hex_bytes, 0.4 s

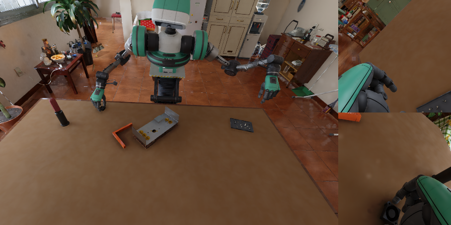R -422 740 822, 1 100 0, -27 0 -96, 25, tips 15 19 124, 15 74 125, 6 44 74, -10 40 66, -22 39 59. L 577 513 718, 0 100 0, 16 0 99, 23, tips 15 -20 125, 15 -73 125, 7 -44 75, -9 -40 66, -21 -39 60. Base. Camera 1515, 5 68 74, 100 -7 0

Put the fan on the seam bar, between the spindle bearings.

800800800800800800D1C7FF8248017FE7D7801800800800800800800800800800800800800800800800C1B800800800800800800800800800800800800800800800800800800
